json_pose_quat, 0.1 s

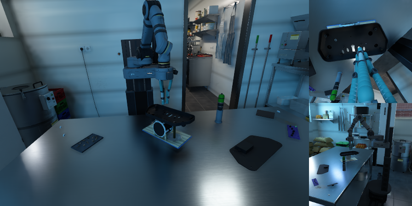R 487 181 194, 0 -1 -100, -18 -98 1, 15. Base. Camera 1293 96 512, -93 3 -37, 5 100 -5
{"arm": {"position": [0.487, 0.181, 0.194], "rotation": [0.006, 0.996, -0.092, -0.002], "gripper": 0.015}, "base": [0.000, 0.000, 0.000]}

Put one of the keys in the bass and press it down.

{"arm": {"position": [0.483, 0.192, 0.169], "rotation": [0.002, 0.992, -0.126, -0.001], "gripper": 0.008}}
